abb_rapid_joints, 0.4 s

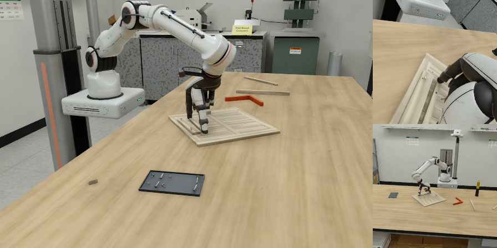R joints 29 52 58 -32 130 158, 580 -250 790, 0 -1 -100, -57 82 -1, 96, tips 21 -13 176, 22 147 177, 8 62 105, -14 57 94, -30 56 85. Torso joints 380. Base. Camera 856 -1277 1167, -28 90 -34, 96 29 -1
MoveAbsJ [29.5,52.2,57.8,-31.6,129.9,157.8], vmax, fine, tool0;
g_MoveTo 95.9;
Set_thumb [21.4,-13.0,175.8];
Set_index [21.5,146.7,176.7];
Set_middle [8.5,61.6,105.2];
Set_ring [-13.7,57.4,93.7];
Set_little [-30.3,55.6,84.7];
Set_torso [380.0];
Set_base [0.0,0.0,0.0];

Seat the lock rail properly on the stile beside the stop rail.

g_MoveTo 73.6;
Set_thumb [21.4,-5.8,176.8];
Set_index [21.5,137.9,178.4];
Set_middle [8.5,61.6,104.3];
Set_ring [-13.7,57.4,92.7];
Set_little [-30.2,55.6,83.7];
Set_base [0.1,0.0,0.0];
